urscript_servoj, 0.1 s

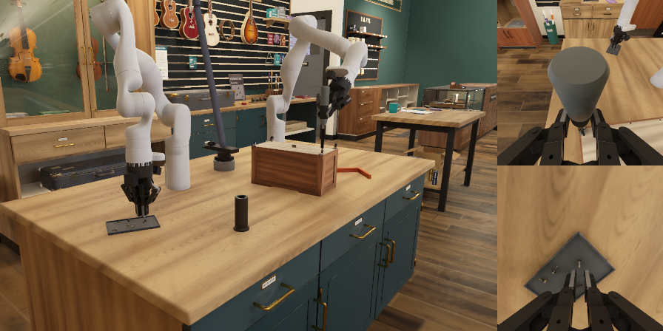R joints -82 39 -35 117 40 36 127, 271 -651 52, 0 -1 -100, 95 32 0, 11. L joints 28 32 18 83 -65 69 -76, 548 -55 317, 0 -77 -64, -100 0 -1, 30. Camera 1226 -1304 464, -62 75 -24, 77 64 1
servoj([-1.4236, 0.6873, -0.6184, 2.0408, 0.6896, 0.6236, 2.2236]) # right
rq_move(222) # right
servoj([0.4843, 0.5634, 0.3153, 1.4403, -1.1289, 1.2066, -1.3309]) # left
rq_move(165) # left

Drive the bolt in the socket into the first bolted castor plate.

servoj([0.4839, 0.5624, 0.3155, 1.4401, -1.1290, 1.2074, -1.3312]) # left
rq_move(255) # left
